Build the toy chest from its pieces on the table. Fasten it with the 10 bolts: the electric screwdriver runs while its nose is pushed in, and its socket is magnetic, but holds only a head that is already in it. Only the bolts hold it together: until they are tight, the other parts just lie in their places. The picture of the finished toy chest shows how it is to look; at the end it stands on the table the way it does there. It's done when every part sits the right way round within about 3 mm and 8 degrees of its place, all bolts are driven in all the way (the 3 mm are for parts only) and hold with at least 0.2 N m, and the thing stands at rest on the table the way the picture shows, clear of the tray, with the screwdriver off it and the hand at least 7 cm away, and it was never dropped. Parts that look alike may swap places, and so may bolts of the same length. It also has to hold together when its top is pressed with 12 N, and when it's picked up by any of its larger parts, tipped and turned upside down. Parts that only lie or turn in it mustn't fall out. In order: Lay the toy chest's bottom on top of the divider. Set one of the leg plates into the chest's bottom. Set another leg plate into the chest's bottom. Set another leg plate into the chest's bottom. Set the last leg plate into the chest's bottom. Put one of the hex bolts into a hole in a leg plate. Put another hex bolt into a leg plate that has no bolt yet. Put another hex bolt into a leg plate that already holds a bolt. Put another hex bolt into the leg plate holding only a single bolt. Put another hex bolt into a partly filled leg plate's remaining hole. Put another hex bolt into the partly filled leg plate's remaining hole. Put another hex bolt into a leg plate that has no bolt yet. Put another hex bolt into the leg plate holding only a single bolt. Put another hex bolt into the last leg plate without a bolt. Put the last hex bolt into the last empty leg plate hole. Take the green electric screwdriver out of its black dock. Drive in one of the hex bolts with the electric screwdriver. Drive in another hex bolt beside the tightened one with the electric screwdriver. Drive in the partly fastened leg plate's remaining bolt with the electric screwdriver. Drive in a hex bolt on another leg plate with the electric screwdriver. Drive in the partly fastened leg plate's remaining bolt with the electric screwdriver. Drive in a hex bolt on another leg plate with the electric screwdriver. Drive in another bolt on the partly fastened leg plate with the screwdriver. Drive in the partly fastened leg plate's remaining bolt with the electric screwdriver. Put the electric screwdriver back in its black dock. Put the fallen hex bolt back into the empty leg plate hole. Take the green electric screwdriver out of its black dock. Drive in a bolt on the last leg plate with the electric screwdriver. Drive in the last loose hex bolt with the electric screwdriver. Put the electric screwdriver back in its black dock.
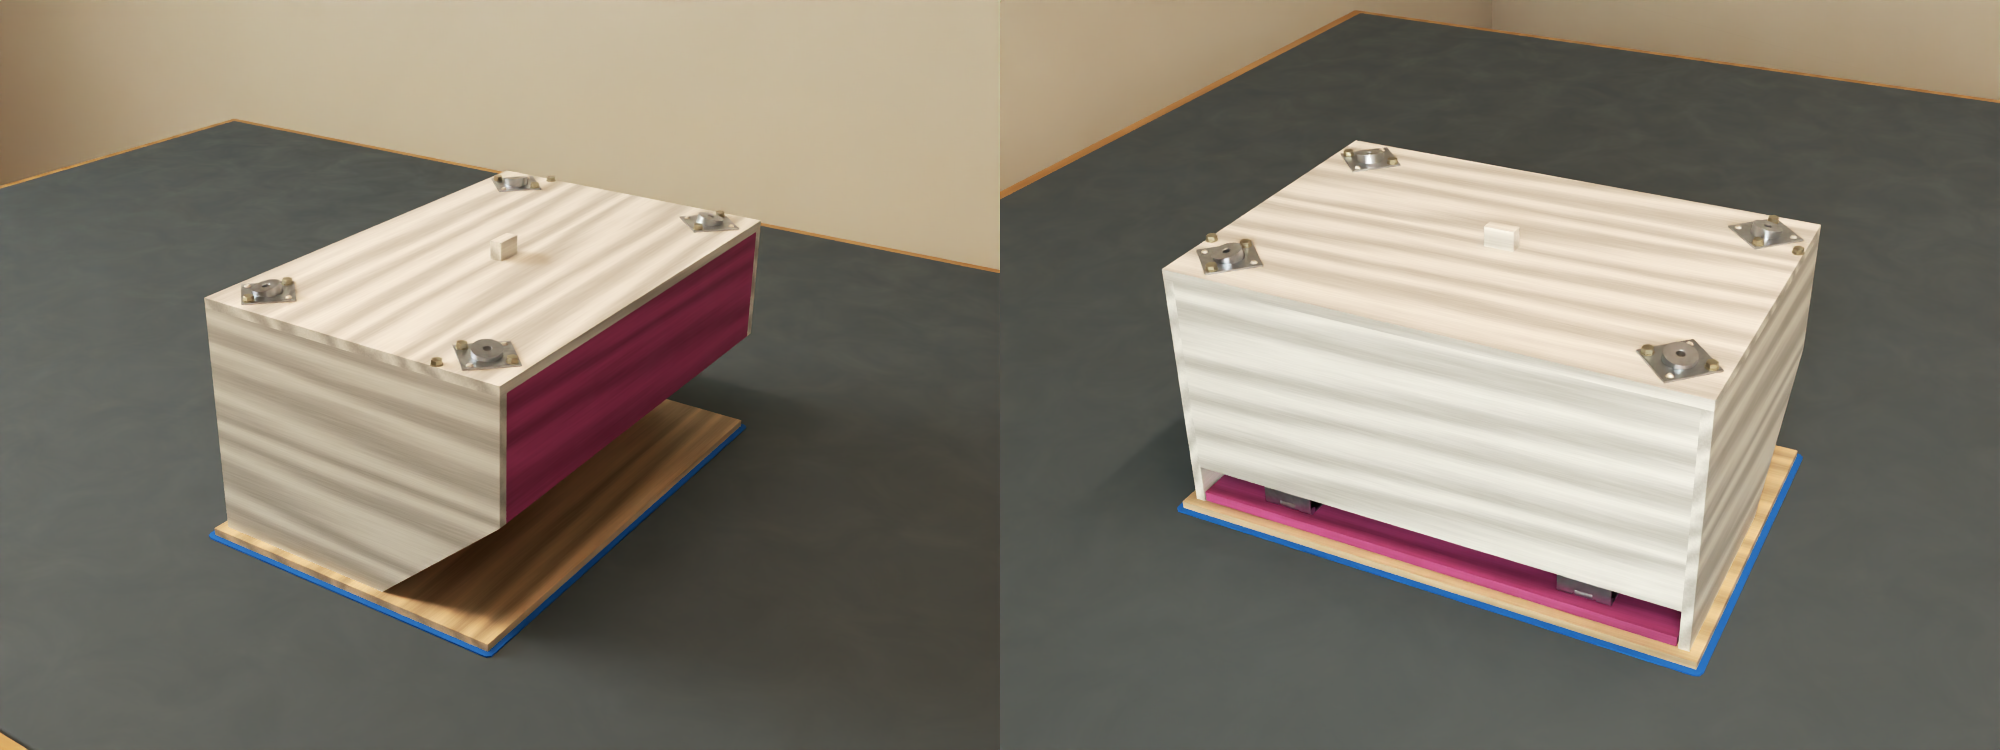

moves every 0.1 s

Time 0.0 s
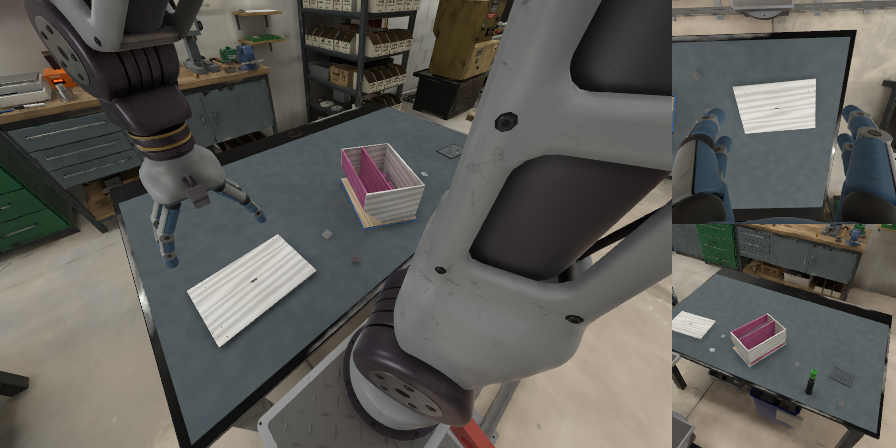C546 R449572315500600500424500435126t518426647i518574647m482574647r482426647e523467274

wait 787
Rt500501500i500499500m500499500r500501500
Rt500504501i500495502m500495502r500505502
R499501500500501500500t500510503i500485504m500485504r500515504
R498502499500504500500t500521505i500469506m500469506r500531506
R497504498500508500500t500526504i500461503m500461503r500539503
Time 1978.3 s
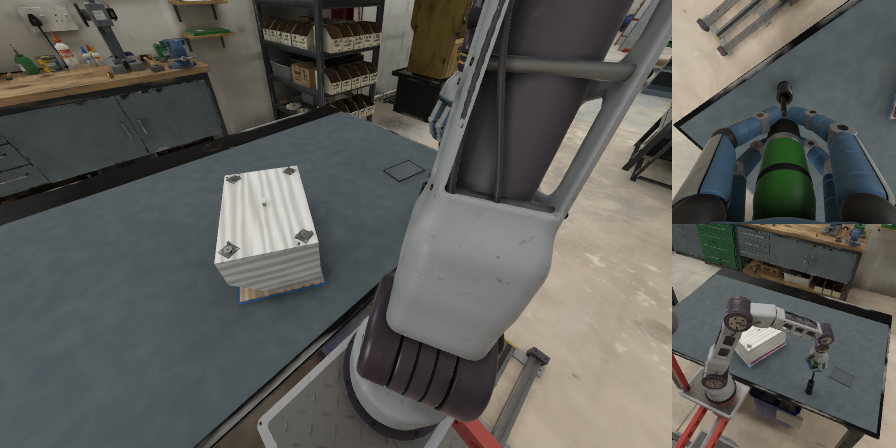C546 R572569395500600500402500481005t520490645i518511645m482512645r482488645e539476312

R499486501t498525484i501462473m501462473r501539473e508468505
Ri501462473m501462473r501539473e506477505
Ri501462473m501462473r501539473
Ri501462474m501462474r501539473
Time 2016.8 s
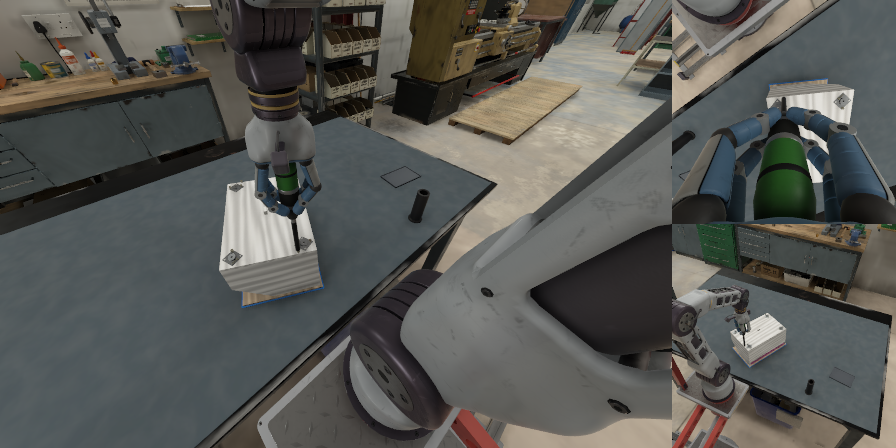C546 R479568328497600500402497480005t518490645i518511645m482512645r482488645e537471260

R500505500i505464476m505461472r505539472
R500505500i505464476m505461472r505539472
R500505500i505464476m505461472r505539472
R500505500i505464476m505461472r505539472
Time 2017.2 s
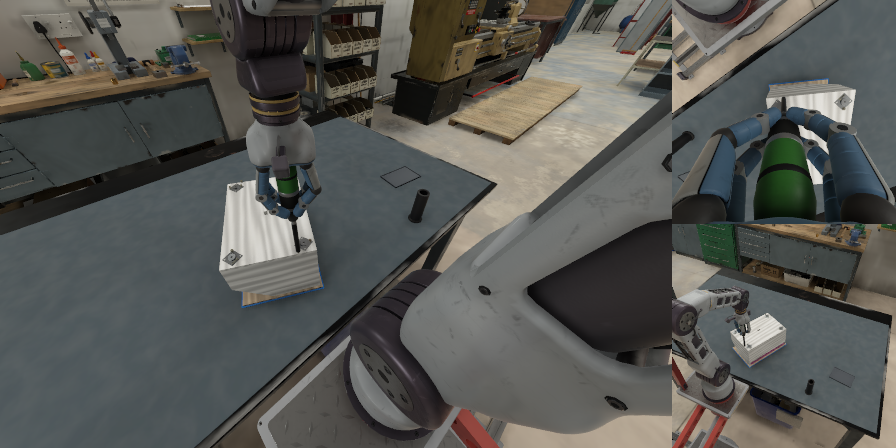C546 R479570329497600500402497480004t518490645i518511645m482512645r482488645e536471261

Ri505464476m505461472r505539472
Ri505464476m505461472r505539472
R500504500i505464476m505461472r505539472
Ri505464476m505461472r505539472
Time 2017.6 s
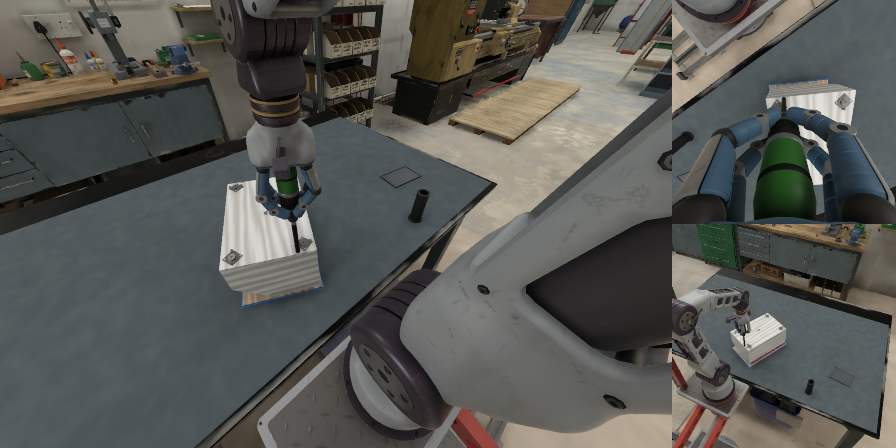C546 R479570329497600500402497480004t518490645i518511645m482512645r482488645e536471261

Ri505464476m505461472r505539472
R500503500i505464476m505461472r505539472
R500504500i505464476m505461472r505539472
Ri505464476m505461472r505539472
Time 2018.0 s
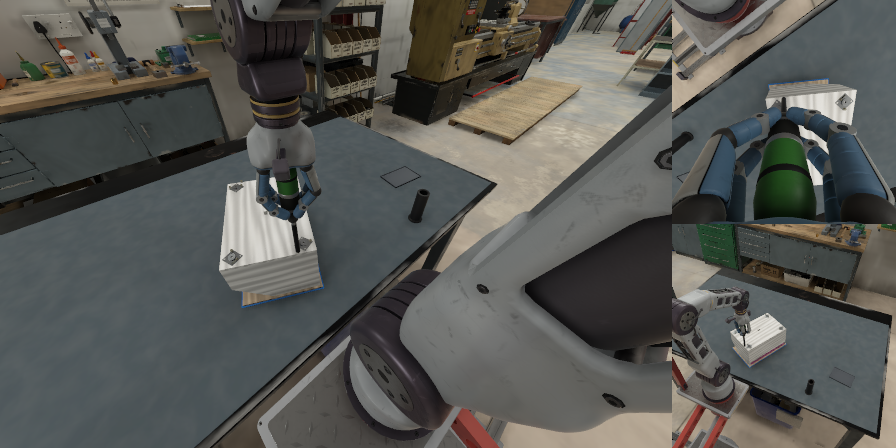C546 R479570329497600500402497480004t518490645i518511645m482512645r482488645e536471261

Ri505464476m505461472r505539472
R500504500i505464476m505461472r505539472
Ri505464476m505461472r505539472
Ri505464476m505461472r505539472
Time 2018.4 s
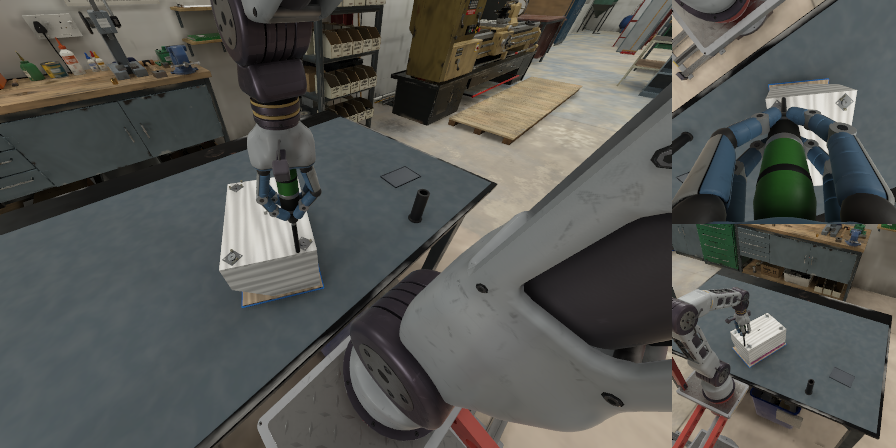C546 R479571329497600500402497480004t518490645i518511645m482512645r482488645e536471262

Ri505464476m505461472r505539472
R500504499i505464476m505461472r505539472
Ri505464476m505461472r505539472
Ri505464476m505461472r505539472
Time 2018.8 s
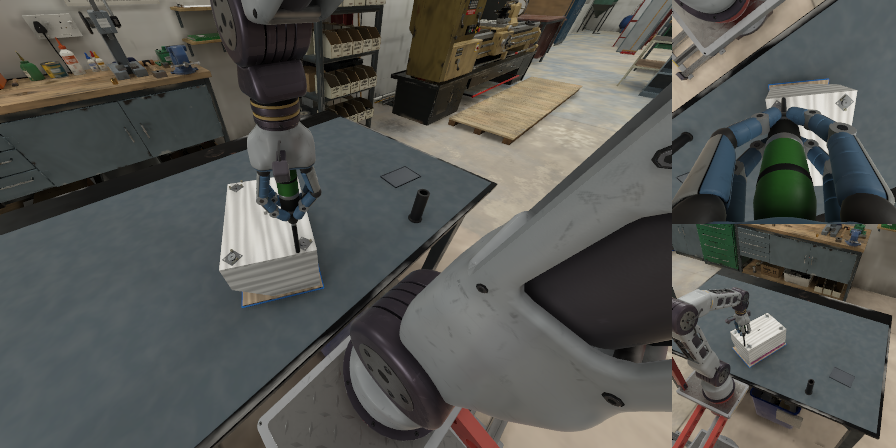C546 R479571329497600500402497480004t518490645i518511645m482512645r482488645e536471261

Ri505464476m505461472r505539473
R500504500i505464476m505461472r505539473
Ri505464476m505461472r504539472
Ri505464476m505461472r504539472
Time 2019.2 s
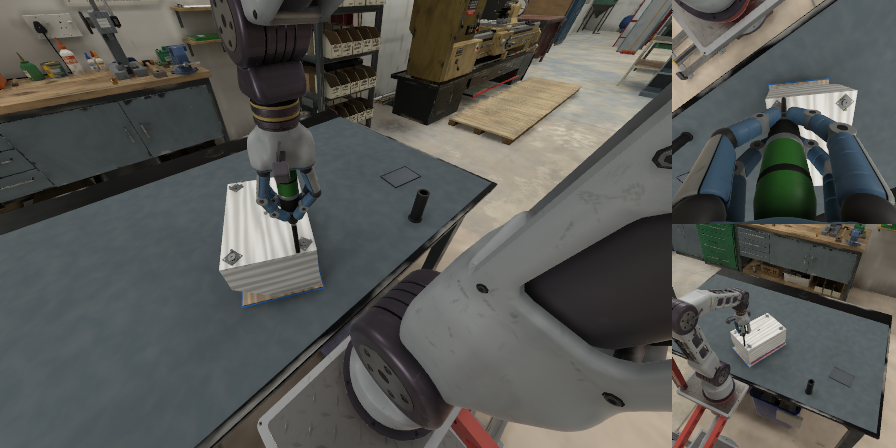C546 R479571329497600500402497480004t518490645i518511645m482512645r482488645e536471262

R500504500i505464476m505461472r504539472
Ri505464476m505461472r504539473
Ri505464476m504461472r504539473
Ri505464476m504461472r504539473
